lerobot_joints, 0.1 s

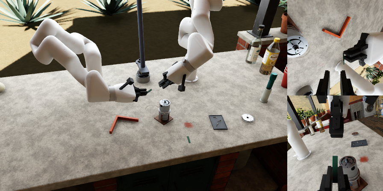R joints 96 -49 -93 146 50 45 -114, 410 -106 202, -7 99 -15, 96 2 -29, 8. L joints 66 -1 -43 122 50 65 2, 427 9 252, -23 -66 -72, 14 -75 64, 17. Camera 1367 -334 930, -77 19 -61, 24 97 0
{"right_j1.pos": 96.2, "right_j2.pos": -48.6, "right_j3.pos": -92.8, "right_j4.pos": 146.4, "right_j5.pos": 49.6, "right_j6.pos": 44.9, "right_j7.pos": -114.5, "right_grip.pos": 9, "left_j1.pos": 66.4, "left_j2.pos": -0.6, "left_j3.pos": -42.6, "left_j4.pos": 122.1, "left_j5.pos": 49.5, "left_j6.pos": 64.9, "left_j7.pos": 2.0, "left_grip.pos": 19}

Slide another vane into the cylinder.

{"right_j1.pos": 100.6, "right_j2.pos": -49.0, "right_j3.pos": -93.2, "right_j4.pos": 145.1, "right_j5.pos": 52.2, "right_j6.pos": 42.5, "right_j7.pos": -115.1, "right_grip.pos": 0, "left_j1.pos": 67.1, "left_j2.pos": -4.2, "left_j3.pos": -41.6, "left_j4.pos": 127.5, "left_j5.pos": 53.6, "left_j6.pos": 59.2, "left_j7.pos": 2.6, "left_grip.pos": 19}
